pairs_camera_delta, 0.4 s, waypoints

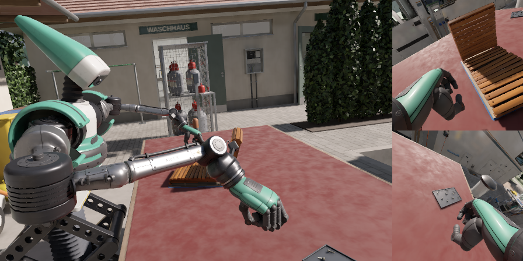R 158 228 620, 13 96 26, 89 0 -45, 4, tips 18 33 107, 18 61 108, 6 43 74, -10 40 66, -21 39 60. L -8 100 1361, 5 99 -9, -98 7 19, 5, tips 18 -32 107, 18 -62 108, 6 -43 74, -10 -40 66, -21 -39 60. Base. Camera 481, -9 -97 -22

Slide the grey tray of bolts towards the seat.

R: position x=+71 y=+36 z=+18 rotation rx=+4.3 ry=+24.2 rz=+4.5 thumb thumb_x=+0 thumb_y=+0 thumb_z=+0 index index_x=+0 index_y=+0 index_z=+0 middle middle_x=+0 middle_y=+0 middle_z=+0 ring ring_x=+0 ring_y=+0 ring_z=+0 little little_x=+0 little_y=+0 little_z=-1 | L: position x=+0 y=+0 z=+0 grip=+1 thumb thumb_x=+0 thumb_y=+1 thumb_z=+0 index index_x=+0 index_y=+0 index_z=+0 middle middle_x=+0 middle_y=+0 middle_z=+0 little little_x=+0 little_y=+0 little_z=+0 | base forward=+0 left=+0 turn_left=+0.0
